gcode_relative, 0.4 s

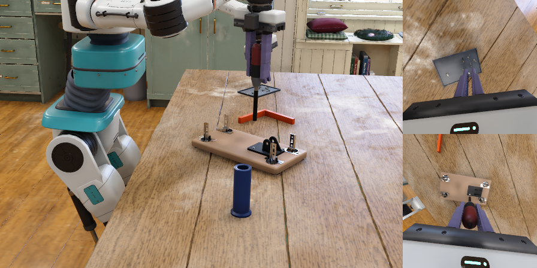R 499 -231 248, 1 1 -100, 82 -57 0, 33. L 539 416 52, 19 23 -95, 70 65 30, 9. Base. Camera 485 -1640 619, -9 93 -36, 100 10 1

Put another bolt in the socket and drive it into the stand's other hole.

T1 G91 G1 X0.0 Y0.0 Z0.0 A0.0 B0.0 C0.0 S0.0
T2 G91 G1 X-5.8 Y-12.9 Z4.4 A-10.3 B-2.1 C37.1 S9.7
